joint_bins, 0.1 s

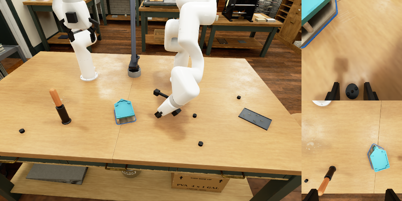R joints 63 -29 -24 114 -12 93 -139, 354 -167 1152, 0 0 -100, 0 100 0, 89. L joints 6 19 -2 128 35 57 -146, 442 207 800, -32 -44 -84, -81 58 0, 36. Camera 1093 190 1427, -76 -5 -64, -7 100 1

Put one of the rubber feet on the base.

128 128 128 128 128 128 128 255 128 131 126 126 130 132 126 103
